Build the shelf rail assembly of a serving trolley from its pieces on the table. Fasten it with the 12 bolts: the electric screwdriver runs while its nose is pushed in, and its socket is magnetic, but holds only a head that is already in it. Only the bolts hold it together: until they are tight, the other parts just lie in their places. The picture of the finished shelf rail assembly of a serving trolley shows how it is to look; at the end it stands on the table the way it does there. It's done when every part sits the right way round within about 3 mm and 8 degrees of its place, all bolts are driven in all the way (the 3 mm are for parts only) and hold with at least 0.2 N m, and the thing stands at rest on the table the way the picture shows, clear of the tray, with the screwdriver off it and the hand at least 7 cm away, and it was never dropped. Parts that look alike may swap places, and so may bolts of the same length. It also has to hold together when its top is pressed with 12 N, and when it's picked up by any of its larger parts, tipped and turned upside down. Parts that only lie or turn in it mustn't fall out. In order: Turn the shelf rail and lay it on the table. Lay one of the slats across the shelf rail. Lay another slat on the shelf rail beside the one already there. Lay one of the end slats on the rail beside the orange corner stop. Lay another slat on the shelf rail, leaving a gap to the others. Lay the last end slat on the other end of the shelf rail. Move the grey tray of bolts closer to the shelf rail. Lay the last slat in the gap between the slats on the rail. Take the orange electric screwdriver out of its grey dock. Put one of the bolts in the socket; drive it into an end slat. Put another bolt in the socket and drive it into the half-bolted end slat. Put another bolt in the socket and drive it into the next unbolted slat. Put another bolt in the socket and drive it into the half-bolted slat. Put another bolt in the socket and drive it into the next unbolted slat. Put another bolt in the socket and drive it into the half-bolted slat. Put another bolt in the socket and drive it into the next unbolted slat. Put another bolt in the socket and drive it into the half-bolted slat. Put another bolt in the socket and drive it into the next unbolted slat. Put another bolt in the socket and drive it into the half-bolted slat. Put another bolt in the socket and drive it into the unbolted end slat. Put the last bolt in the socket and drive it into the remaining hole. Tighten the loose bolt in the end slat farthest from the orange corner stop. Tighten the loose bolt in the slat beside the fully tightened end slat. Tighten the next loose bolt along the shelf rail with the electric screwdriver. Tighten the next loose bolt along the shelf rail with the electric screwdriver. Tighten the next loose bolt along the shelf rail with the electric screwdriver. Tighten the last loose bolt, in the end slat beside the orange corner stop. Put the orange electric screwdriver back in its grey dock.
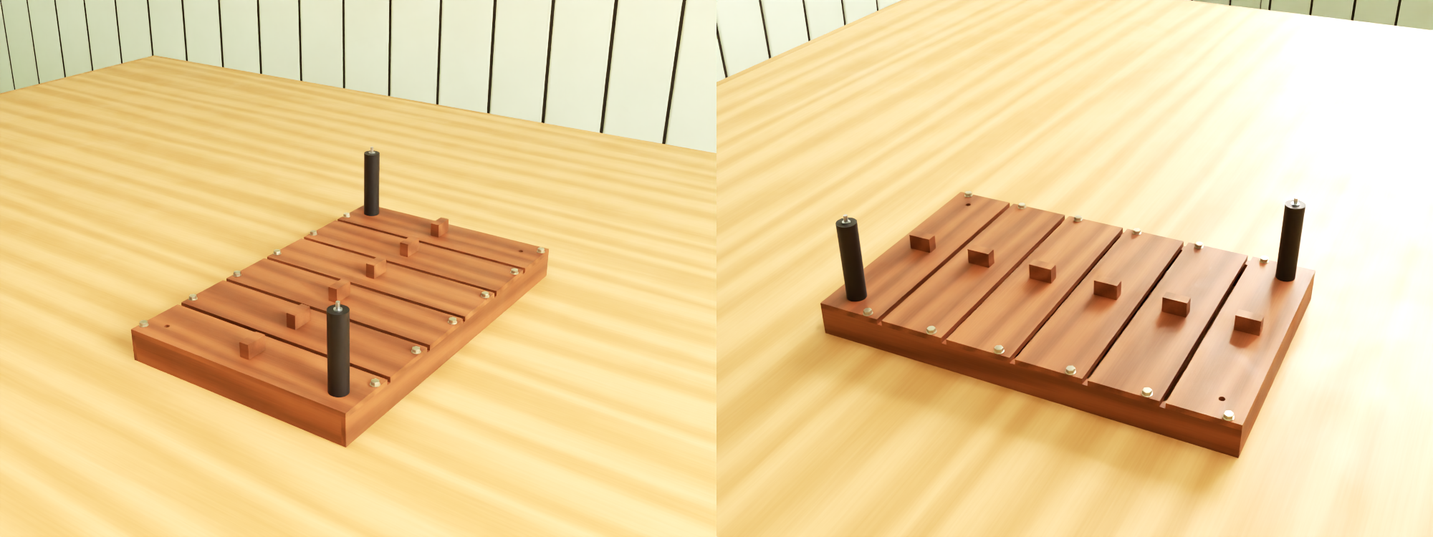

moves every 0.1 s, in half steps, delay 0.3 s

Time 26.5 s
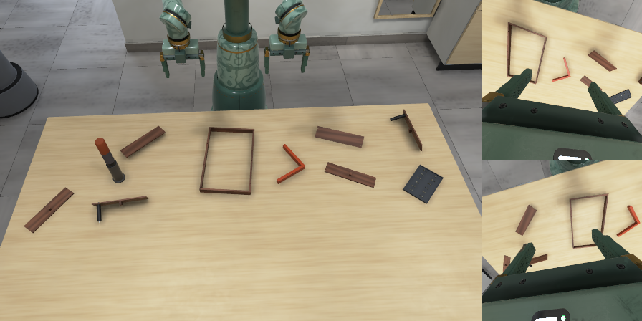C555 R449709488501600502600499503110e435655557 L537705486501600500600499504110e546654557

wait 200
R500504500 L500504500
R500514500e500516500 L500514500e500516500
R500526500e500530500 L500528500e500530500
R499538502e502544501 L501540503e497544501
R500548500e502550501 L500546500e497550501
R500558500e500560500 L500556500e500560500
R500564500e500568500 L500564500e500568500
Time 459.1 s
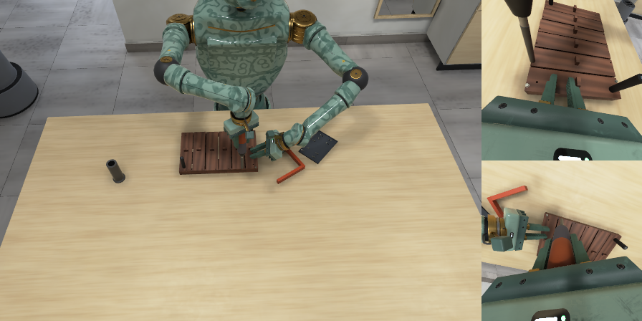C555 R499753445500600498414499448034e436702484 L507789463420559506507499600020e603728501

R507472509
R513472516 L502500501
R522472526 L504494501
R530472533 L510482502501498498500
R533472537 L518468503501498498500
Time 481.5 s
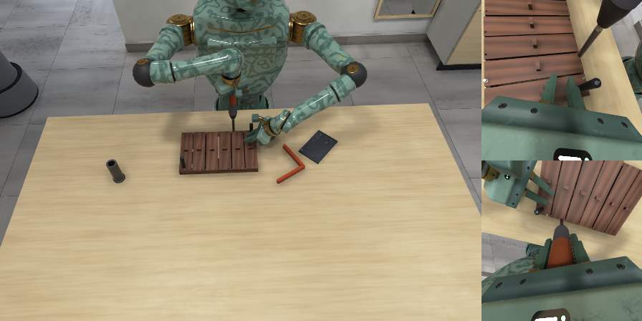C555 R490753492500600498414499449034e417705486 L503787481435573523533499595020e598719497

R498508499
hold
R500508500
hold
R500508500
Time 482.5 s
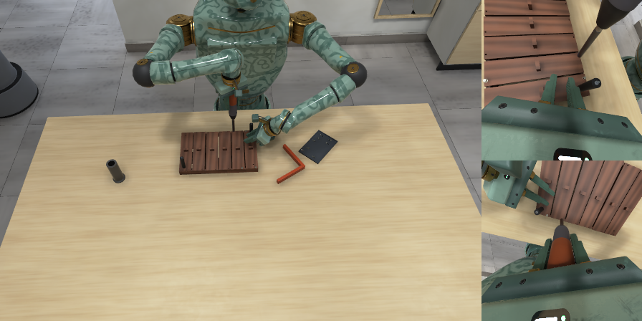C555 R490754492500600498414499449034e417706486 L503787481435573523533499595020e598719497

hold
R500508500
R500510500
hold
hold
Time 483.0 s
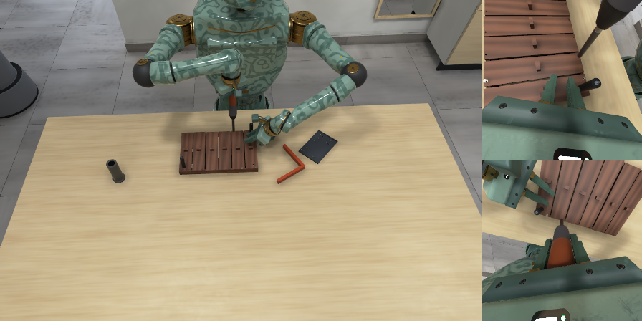C555 R490754492500600498414499449034e417706486 L503787481435573523533499595020e598719497

hold
hold
hold
hold
R502508501
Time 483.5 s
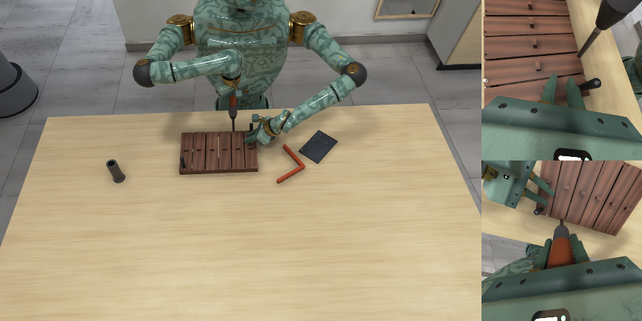C555 R491754492499600498414499449034e417706486 L503787481435573523533499595020e598719497

hold
hold
R500508500
R500510500
hold
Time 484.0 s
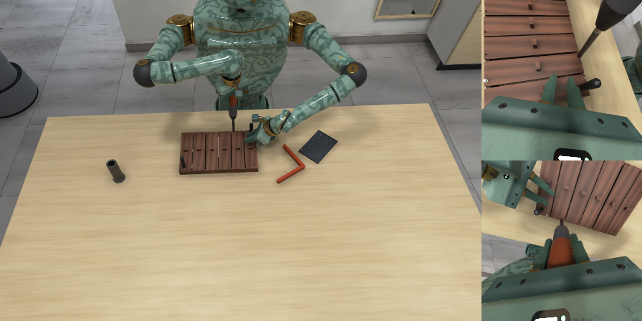C555 R491754492499600498414498449034e418706486 L503787481435573523533499595020e598719497

hold
hold
hold
hold
hold
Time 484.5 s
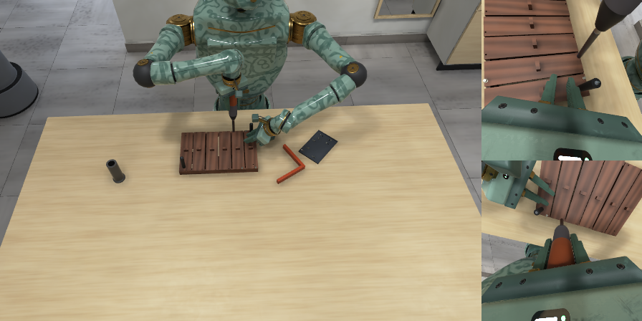C555 R491754492499600498414498449034e418706486 L503787481435573523533499595020e598719497

hold
hold
hold
hold
hold
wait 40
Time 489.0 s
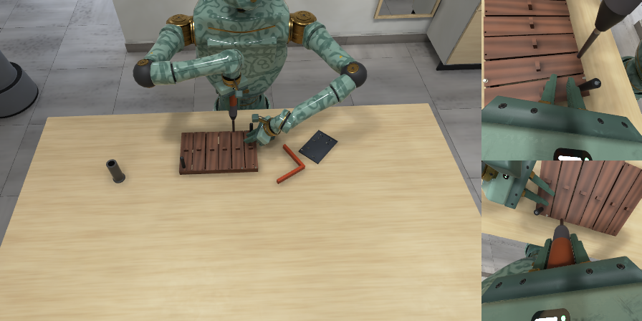C555 R491754492499600498414498449034e418706486 L503787481435573523533499595020e598719497

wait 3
L500502500
R500506500 L500504500
R500504500 L500506500
R500500500 L500506500
R500500500 L500508500
R500498500 L502510501
R499496502 L502508501
R499494502
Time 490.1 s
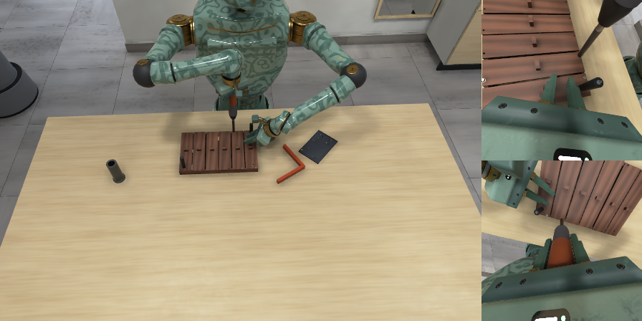C555 R491754492499600498414498449034e418706486 L503788481435573523533499595020e598720497

R500492500 L502506501
R500486500
R499478502
R502474501
R504470500
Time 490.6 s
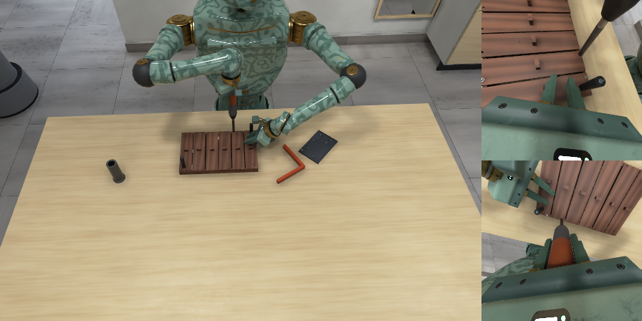C555 R490753492500600498414499449034e417705486 L503789481435572523533499594020e598721497

R507464498 L502504501
R514458497 L502498501
R519454495 L504490501
R524452494 L509474499
R524452494 L518464498498500499497
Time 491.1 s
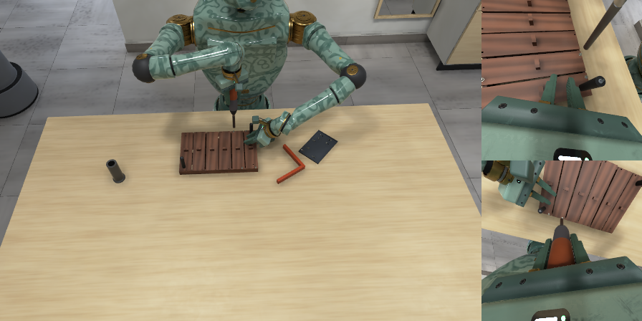C555 R491745492500600498414498449034e418701487 L504789481435572523533499595020e598721497

R524452494 L536466497495502496509
R524454494 L555474496491506490497
R526458493 L575486500487512484500e535458527
R528464494 L592498506482518480497
R535474492 L605510511477520476500
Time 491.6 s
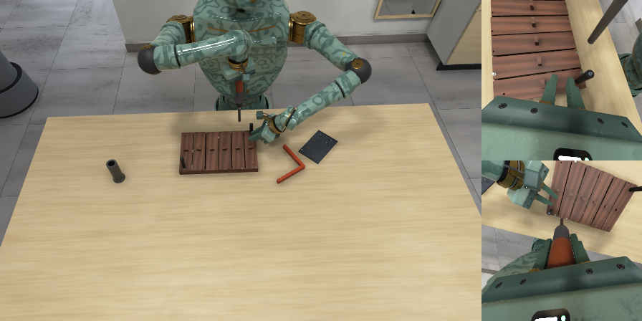C555 R498733490499600498414498449034e425692488 L509782480437575522533500594018e602716499

R540486490 L611516514476522473497
R545494490 L608520510479524472500
R546496488 L602520508481524471500
R544496487 L604520509482524469500e530490538
R545496490 L611518512482526469500e539508548
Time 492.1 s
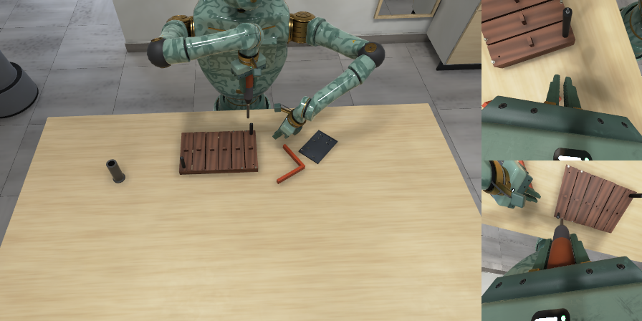C555 R507727487499600498414498449034e433686489 L536784482456589515549510587009e613707509

R546496492 L615516513483526467500e541518553
R548496493 L613514514485526468500e539520554
R549496491 L598512513488524471500e530518549
R547498491 L580510510492520476500e523520539
R542496491 L557506508495514481500
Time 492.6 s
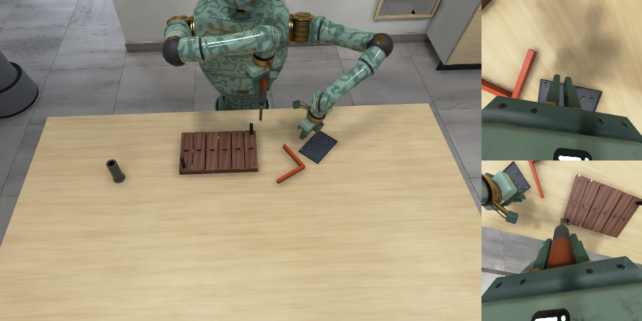C555 R519727484499600498414498449034e446685489 L565788484483598506570507572009e623707521

R537500493 L538506507497508486500
R526498495 L518502503498504493500
R514496497 L507500503499502497500
L501500503
R502496501
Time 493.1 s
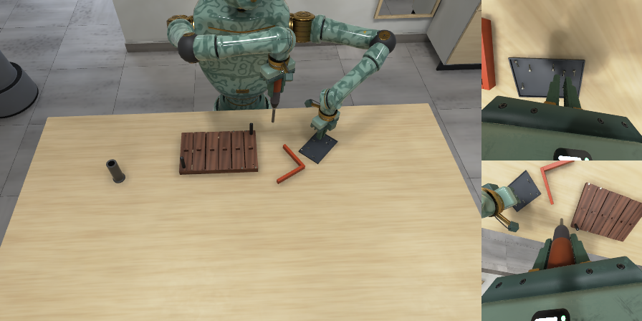C555 R530727481499600498414498449034e458685492 L581790485500600501579499561009e629710530

hold
hold
hold
hold
hold
hold
